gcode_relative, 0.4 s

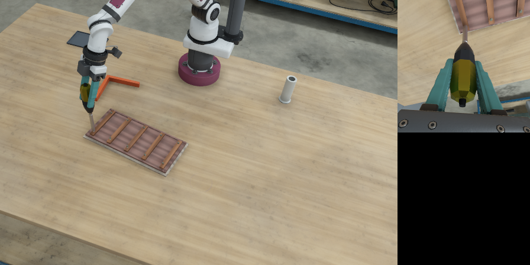R 465 -228 933, 27 -15 -95, 50 87 0, 33. Camera 1196 291 1781, -65 -14 -75, -31 95 9

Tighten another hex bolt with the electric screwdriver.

G91 G1 X0.0 Y0.7 Z-2.4 A-0.1 B-0.2 C0.1 S23.3
